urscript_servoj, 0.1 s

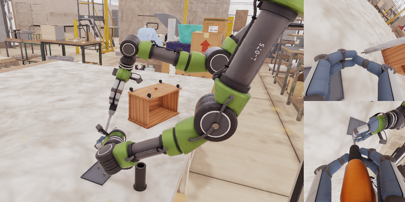R joints -30 37 67 -15 -90 -87, 639 131 238, 1 49 -87, -50 76 42, 18, tips 0 -18 144, 12 19 146, -12 16 146. L joints 18 12 51 95 -78 13, 638 202 91, 82 -39 -43, -16 -86 49, 0, tips 0 5 129, 12 -3 130, -12 -4 131. Torso joints 716. Base. Camera 69 776 565, 48 -80 -35, -85 -53 4
servoj([-0.5182, 0.6376, 1.1729, -0.2668, -1.5640, -1.5144]) # right
rq_move(218) # right
set_thumb([0.000, -0.018, 0.144]) # right
set_index([0.012, 0.019, 0.146]) # right
set_middle([-0.012, 0.016, 0.146]) # right
servoj([0.3227, 0.2114, 0.8956, 1.6621, -1.3621, 0.2308]) # left
rq_move(255) # left
set_thumb([0.000, 0.005, 0.129]) # left
set_index([0.012, -0.003, 0.130]) # left
set_middle([-0.012, -0.004, 0.131]) # left
set_torso([0.716])
set_base([0.000, 0.000, 0.0000])

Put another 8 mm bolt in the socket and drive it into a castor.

servoj([-0.5180, 0.6376, 1.1754, -0.2670, -1.5667, -1.5154]) # right
rq_move(248) # right
set_thumb([0.000, 0.002, 0.135]) # right
set_index([0.012, 0.000, 0.138]) # right
set_middle([-0.012, 0.001, 0.140]) # right
set_thumb([0.000, 0.004, 0.129]) # left
set_middle([-0.012, -0.003, 0.131]) # left
set_base([0.000, 0.000, 0.0005])
